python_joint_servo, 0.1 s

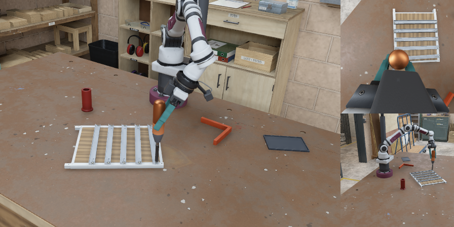R joints -40 49 65 -55 88 84, 449 233 165, 23 -41 -88, -86 -50 1, 37. Camera 1260 739 690, -77 -44 -46, -52 85 6
arm.servo_j([-0.702, 0.856, 1.127, -0.956, 1.543, 1.467])
arm.gripper.move(0.037)

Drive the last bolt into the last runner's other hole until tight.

arm.servo_j([-0.703, 0.861, 1.118, -0.959, 1.546, 1.465])
arm.gripper.move(0.027)
